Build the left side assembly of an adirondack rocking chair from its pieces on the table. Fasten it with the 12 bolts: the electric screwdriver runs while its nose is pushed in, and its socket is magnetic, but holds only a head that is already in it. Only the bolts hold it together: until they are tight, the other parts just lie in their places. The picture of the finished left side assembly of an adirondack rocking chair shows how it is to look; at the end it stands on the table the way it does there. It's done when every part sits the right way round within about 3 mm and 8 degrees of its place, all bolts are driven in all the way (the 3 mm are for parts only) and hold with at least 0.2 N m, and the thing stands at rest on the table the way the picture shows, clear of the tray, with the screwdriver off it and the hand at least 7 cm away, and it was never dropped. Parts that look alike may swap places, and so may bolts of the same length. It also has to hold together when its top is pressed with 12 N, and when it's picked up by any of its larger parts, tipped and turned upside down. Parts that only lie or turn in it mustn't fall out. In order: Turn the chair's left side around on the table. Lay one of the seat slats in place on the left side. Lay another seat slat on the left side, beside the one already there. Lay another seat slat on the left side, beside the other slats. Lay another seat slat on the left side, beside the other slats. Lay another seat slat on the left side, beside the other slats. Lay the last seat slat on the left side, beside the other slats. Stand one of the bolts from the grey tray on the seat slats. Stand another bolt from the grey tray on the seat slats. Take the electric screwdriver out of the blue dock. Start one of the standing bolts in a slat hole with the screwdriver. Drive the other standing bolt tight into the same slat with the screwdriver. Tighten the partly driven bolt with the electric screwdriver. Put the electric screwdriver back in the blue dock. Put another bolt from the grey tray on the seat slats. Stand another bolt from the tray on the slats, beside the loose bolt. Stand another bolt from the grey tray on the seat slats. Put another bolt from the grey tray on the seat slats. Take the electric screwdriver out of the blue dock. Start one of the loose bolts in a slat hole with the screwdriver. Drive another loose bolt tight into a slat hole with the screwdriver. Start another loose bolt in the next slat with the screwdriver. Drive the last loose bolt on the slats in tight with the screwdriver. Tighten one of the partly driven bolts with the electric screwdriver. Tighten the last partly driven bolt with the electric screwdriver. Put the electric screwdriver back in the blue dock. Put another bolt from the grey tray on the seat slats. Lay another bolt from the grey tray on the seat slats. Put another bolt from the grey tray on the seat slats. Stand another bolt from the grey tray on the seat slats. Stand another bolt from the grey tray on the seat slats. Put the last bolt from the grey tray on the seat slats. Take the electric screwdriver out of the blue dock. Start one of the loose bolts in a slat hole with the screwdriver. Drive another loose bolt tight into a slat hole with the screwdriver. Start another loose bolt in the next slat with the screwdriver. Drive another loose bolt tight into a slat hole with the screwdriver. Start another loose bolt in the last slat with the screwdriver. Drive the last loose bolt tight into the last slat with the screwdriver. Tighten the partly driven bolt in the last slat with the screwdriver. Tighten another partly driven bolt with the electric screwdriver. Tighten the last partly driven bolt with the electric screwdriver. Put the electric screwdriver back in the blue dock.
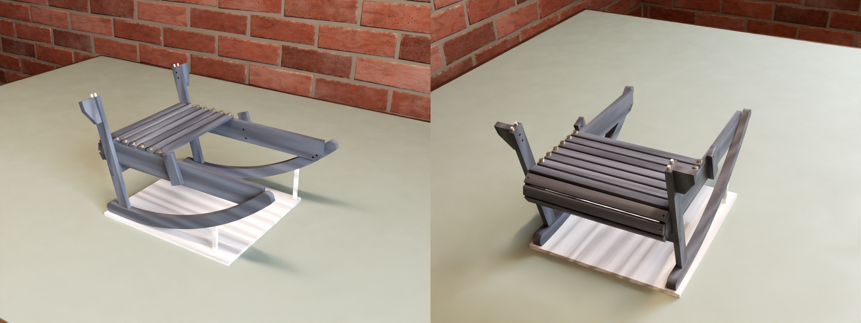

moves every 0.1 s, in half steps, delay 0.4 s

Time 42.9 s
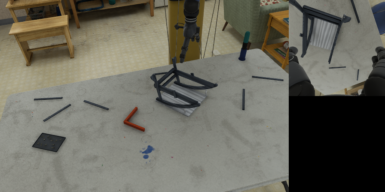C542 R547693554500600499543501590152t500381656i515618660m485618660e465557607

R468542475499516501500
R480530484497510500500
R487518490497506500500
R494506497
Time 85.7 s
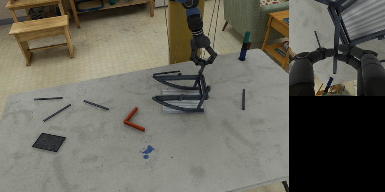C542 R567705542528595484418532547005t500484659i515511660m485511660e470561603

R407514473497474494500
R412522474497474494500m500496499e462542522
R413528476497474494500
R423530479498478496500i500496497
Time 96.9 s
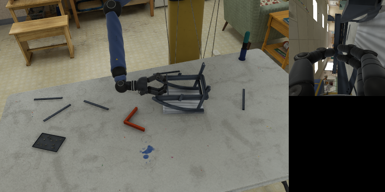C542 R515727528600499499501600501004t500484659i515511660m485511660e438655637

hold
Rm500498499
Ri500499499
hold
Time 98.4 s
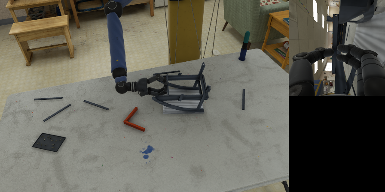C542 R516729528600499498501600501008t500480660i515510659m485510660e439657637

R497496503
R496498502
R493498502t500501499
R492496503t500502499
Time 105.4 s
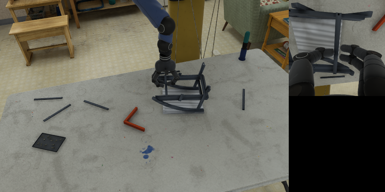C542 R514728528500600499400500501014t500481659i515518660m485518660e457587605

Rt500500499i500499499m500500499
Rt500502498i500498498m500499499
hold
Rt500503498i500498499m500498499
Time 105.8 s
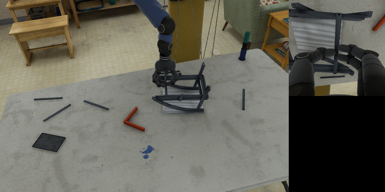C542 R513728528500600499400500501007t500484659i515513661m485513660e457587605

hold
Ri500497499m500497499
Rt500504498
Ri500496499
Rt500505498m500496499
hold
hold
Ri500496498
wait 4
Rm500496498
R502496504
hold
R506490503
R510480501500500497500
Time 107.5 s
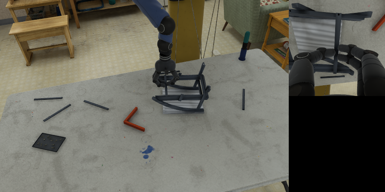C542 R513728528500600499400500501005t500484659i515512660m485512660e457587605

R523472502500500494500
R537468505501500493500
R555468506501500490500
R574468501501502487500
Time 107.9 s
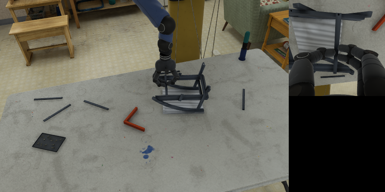C542 R514727528501600499400501501005t500484659i515512660m485512660e457587605

R586476499501502484500
R599488500500500483500e529514484
R599500503500500483500
R593504500500502483500
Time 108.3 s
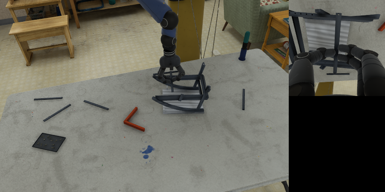C542 R524721528507600499400507501005t500484659i515512660m485512660e457585605

R581512502501502484500
R568510501500500486500
R551512504500500489500
R533510503
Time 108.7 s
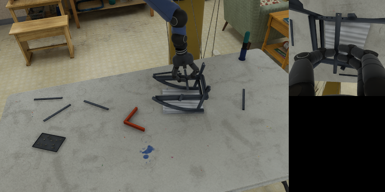C542 R545719528519598500402519502005t500484659i515512660m485512660e462586602

R517506502498500496500
R509500503
hold
R500496503
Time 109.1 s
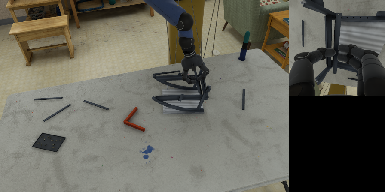C542 R557722527526596500404526503005t500484659i515512660m485512660e467592600

hold
hold
hold
hold
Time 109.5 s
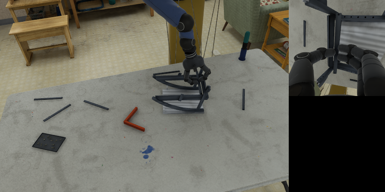C542 R560723527528596499404528502005t500484659i515512660m485512660e467593600

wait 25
Rm500496497
hold
hold
R503500503m500496498
R504504501
R507508501
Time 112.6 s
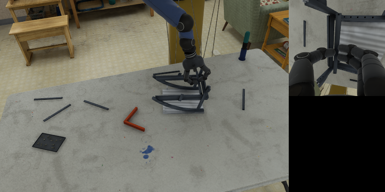C542 R559723527528596499404528502005t500484659i515512660m485512660e467593600

R509512503499502501500
R507512504
R504508504
R503504503
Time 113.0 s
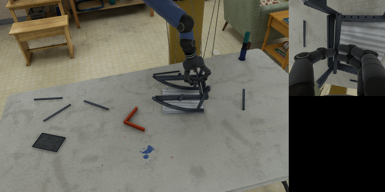C542 R560724527528596499404528502005t500484659i515512660m485512660e468594599

R502502504
hold
hold
R501496501
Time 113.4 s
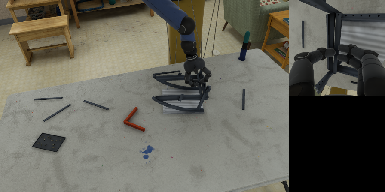C542 R561727527528596499404528503005t500484659i515512660m485512660e469595599

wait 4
R500496503499500499500
hold
R500496503
hold
hold
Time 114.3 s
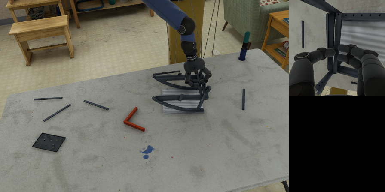C542 R561727527528596499404528503005t500484659i515512660m485512660e469596599

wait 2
Rt500504498i500497499m500497498
Rt500501499i500499499m500499499
Rt500499500i500501500m500501500
Rt500498500i500502500m500502500
Rt500497500i500503500m500503500
Rt500499500i500503500m500503500
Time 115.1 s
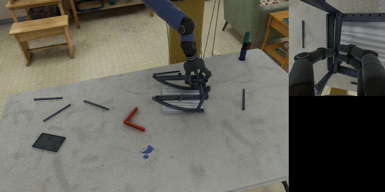C542 R561727527528596498404528503005t500484659i515512660m485512660e468596599

hold
hold
Ri500501500
hold
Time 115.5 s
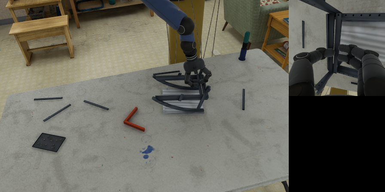C542 R561727527528596498404528503009t500482659i515514660m485514660e468596599

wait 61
R500492503
R499488501
R499484501
R506480503499500501500
R516476504500502503500
R534478502502502504500
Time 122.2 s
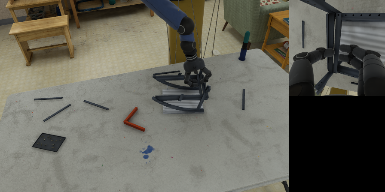C542 R561727527528596498404528503011t500482659i515516660m485516660e468596599

R551480501500504506500
R569484502499506507500
R585488503500508508500t500499500i500502500m500502500
R595494502500508511500t500493500i500508500m500508500
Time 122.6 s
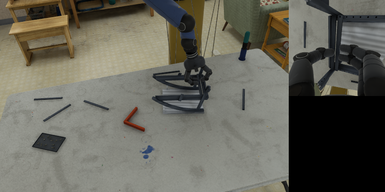C542 R562723527528596498404528503011t500482659i515516660m485516660e468594599

R602496500500508511500i500507500
R602500503500508511500
R598508502500508511500e617508478
R591518500499508510500
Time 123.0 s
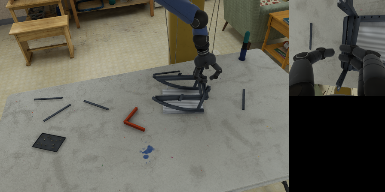C542 R573721527524597497403524507011t500482659i515516660m485516660e480593594

R582526501500508508500
R578540502502508510500
R572560502500508511500
R569566502500508511500
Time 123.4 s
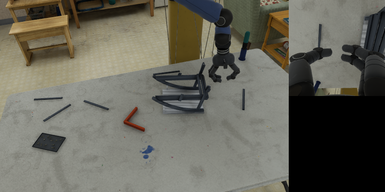C542 R597722526515599497402515514025t500475659i515523660m485523660e504594588

R564562502500506508500
R555554503499506507500
R544542503499506507500
R534530505
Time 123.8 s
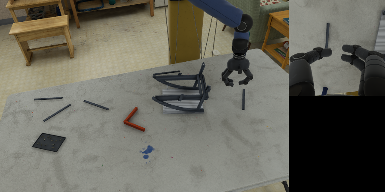C542 R614732525508600498402508520026t500475659i515523660m485523660e528601586

R523518505497502503500
R511508503
hold
R500498503500500500500
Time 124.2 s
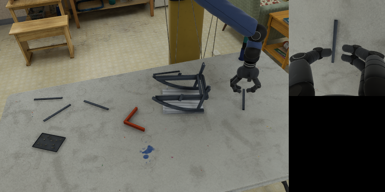C542 R626744525502600500403502525026t500475659i515523660m485523660e549611589

R500498503
hold
hold
hold
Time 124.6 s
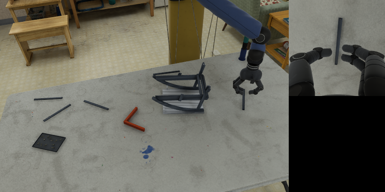C542 R629747525500600499403501526026t500475659i515523660m485523660e554613590

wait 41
R500498503
R499504501
R499512501
R497524503500502500500
R495532506
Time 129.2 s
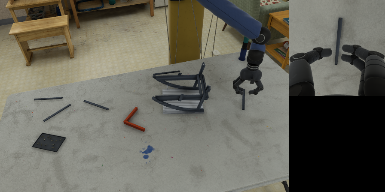C542 R629747525500600499403501526026t500475659i515523660m485523660e554613590

R496534507500502500500
R497530503
R500522503
R500516506
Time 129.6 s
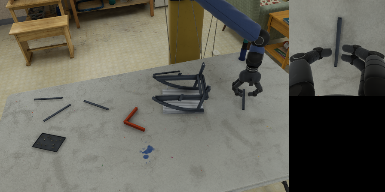C542 R628752525500600499404501527026t500475659i515523660m485523660e555616590

R502508504
R500502503
hold
Rt500506500i500495500m500495500
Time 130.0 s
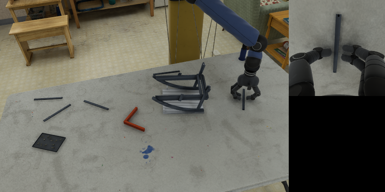C542 R628758525500600500404501527026t500475659i515523660m485523660e557621592

hold
Rt500505500i500495500
Rt500503500i500495500m500495500
Rt500503500i500495500
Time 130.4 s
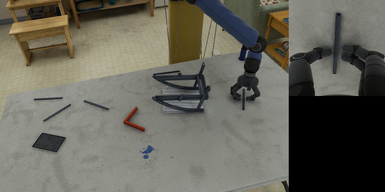C542 R628759525500600499404501527025t500475659i515523660m485523660e557622592

Ri500495500m500495500
Rt500503500i500495500m500495500
Rt500504500i500495500m500495500
Rt500499500i500500499m500495500
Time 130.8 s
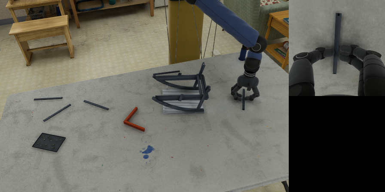C542 R628759525500600499404501527014t500481659i515517660m485518660e557622592

Rt500500499i500499499m500500499
Rt500503497i500497498m500499498
hold
Rt500503499
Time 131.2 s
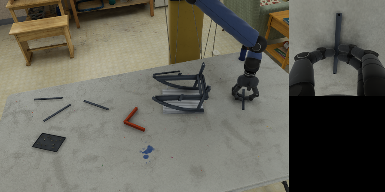C542 R628759525500600499404501527007t500484659i515513661m485513660e557621592

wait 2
Rt500503499i500497499m500498500
R500496503i500496499
R500494503t500504498i500496498m500497499
R497486503t500505498i500495498
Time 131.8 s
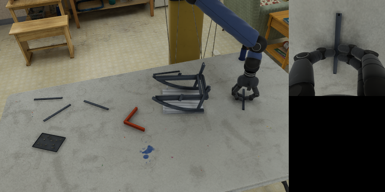C542 R628759525500600499404501527006t500484658i515512660m485512659e557622592

R492476503m500496499
R480462503500498497500
R469450504498498496500t500505497
R456436503500498494500
R451426503500496492500m500497498
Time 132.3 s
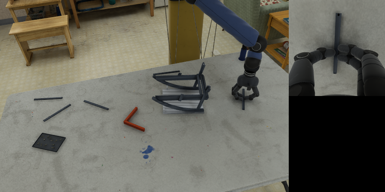C542 R628759525500600499404501527005t500484659i515512660m485512660e556621591

R445420503500494492500
R442416506500494492500
R439414503500494492500
R436414500500494492500
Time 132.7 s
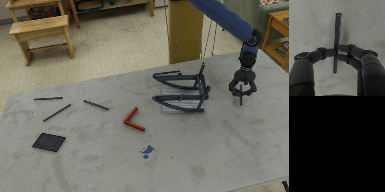C542 R623750525503600498403503526005t500484659i515512660m485512660e542612588

R436416500500494492500
R435416502500496492500
R432424502503496491500
R429436505503494491500
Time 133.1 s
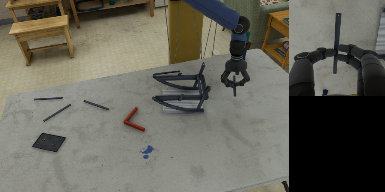C542 R609730526510599496403510521005t500484659i515512660m485512660e519600586

R422450504500494492500
R414462504500494492500e409482527
R408476504500494492500i500495497
R404486503500494492500
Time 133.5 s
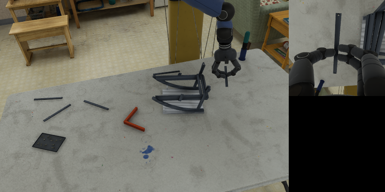C542 R594713526517599496403517518005t500484659i515512660m485512660e497590589

R401500503500494492500
R400504501500494492500
R400510501501496490500
R400512499501496490500m500497499e432512537
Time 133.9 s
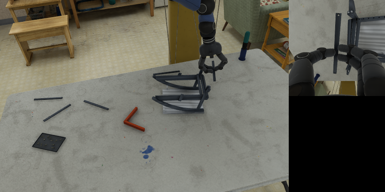C542 R576705527523597496404523513005t500484659i515512660m485512660e476585596

R400518499500494492500
R401522500500494492500
R404528505501496493500
R407522503498496493500
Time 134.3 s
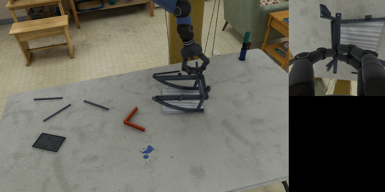C542 R554706527530595496405530509005t500484659i515512660m485512660e457587605

R421518502498496493500
R435514505500496494500
R456508503500498497500
R475504504
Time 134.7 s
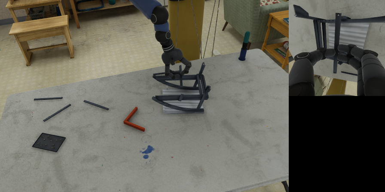C542 R531712527536593498407536506005t500484659i515512660m485512660e444590614

R489500503499500499500
hold
hold
R501496501
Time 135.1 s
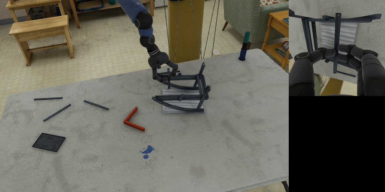C542 R517715528540592499408540503005t500484659i515512660m485512660e436592620

hold
hold
hold
hold
hold
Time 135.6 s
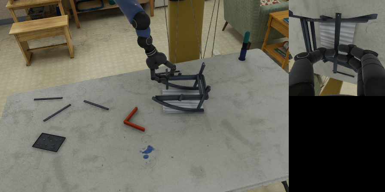C542 R515716528540591498409540503005t500484659i515512660m485512660e435593621

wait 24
R502496504501500499500
R500498503501500496500
R500502503500498489500
R500502503500500483500
R500504503501500476500
R500506503501500470500
R500508503499500466500
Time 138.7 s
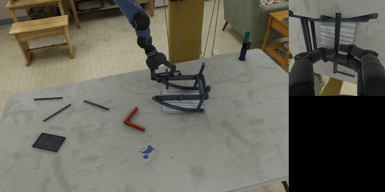C542 R515716528541591499409541503005t500484659i515512660m485512660e435593621

R499508504499500463500
R500510506499500463500
R499508504500500465500
R500508503502502463500
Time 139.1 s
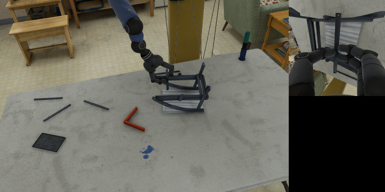C542 R515717528556583499417556502005t500484659i515512660m485512660e431598624

R500510503500502462500
R499510504499500463500
R499510504499500463500
R502512504499502463500
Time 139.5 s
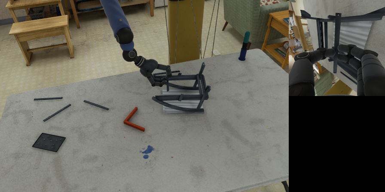C542 R515719528573568499432573502005t500484659i515512660m485512660e428607629

R500514503499502463500
R501514501499502463500
R503516503499502463500
R502514504500502465500
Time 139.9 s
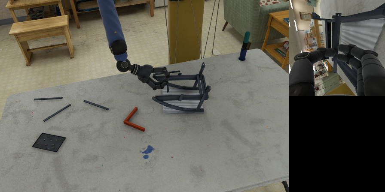C542 R515721528589546500454589502005t500484659i515512660m485512660e428620632

R502512504501502470500
R503510506499502477500
R504506504500500483500
R503502503500500489500
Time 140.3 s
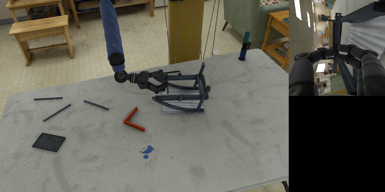C542 R515724528598519499481598501005t500484659i515512660m485512660e432637634

hold
R503496503
hold
hold
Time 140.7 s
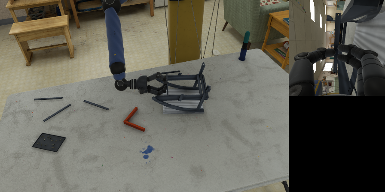C542 R515726528600502499498600501005t500484659i515512660m485512660e438651636

hold
hold
R502500504
R502502504
